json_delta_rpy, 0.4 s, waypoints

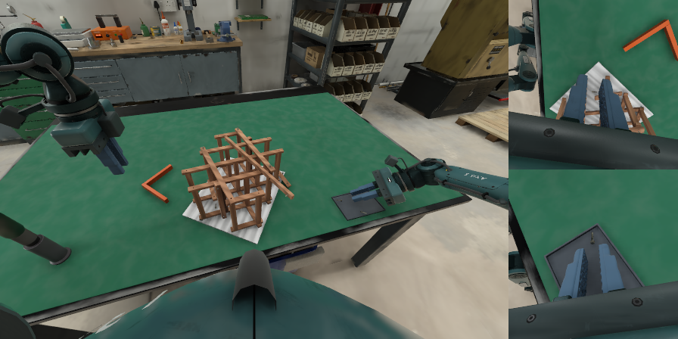R 496 -343 40, 9 76 -64, 99 -12 0, 16. L 401 290 273, 1 0 -100, 99 17 1, 16. Base. Head 0 45. Camera 111 0 548, 71 0 -71, 0 -100 0

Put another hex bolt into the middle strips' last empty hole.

{"right": {"position": {"x": 0.0, "y": 3.2, "z": -0.8}, "rotation": {"roll": 0.0, "pitch": 0.0, "yaw": -0.5}, "grip": 0.17}, "left": {"position": {"x": -0.1, "y": 0.0, "z": 0.1}}, "base": {"forward": 0.0, "left": -0.1, "turn_left": 0.0}}
